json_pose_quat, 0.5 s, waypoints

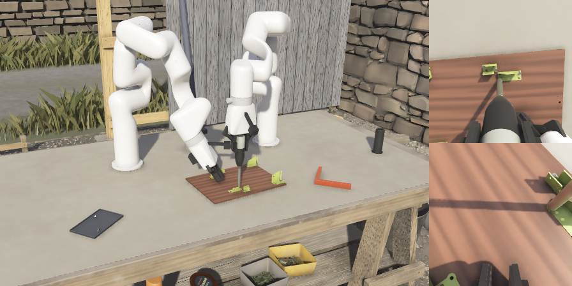R 362 -65 37, 27 46 -85, 86 -50 0, 16. L 450 -23 181, 0 0 -100, -1 -100 0, 34. Camera 1772 -748 765, -84 40 -36, 43 91 1
{"right": {"position": [0.362, -0.065, 0.037], "rotation": [0.140, -0.833, -0.479, -0.240], "gripper": 0.016}, "left": {"position": [0.450, -0.023, 0.181], "rotation": [0.002, 1.000, -0.003, 0.002], "gripper": 0.034}}

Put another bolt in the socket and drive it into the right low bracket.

{"right": {"position": [0.361, -0.066, 0.031], "rotation": [0.141, -0.834, -0.479, -0.236]}, "left": {"position": [0.448, -0.022, 0.174], "rotation": [0.001, 1.000, -0.003, 0.000], "gripper": 0.020}}
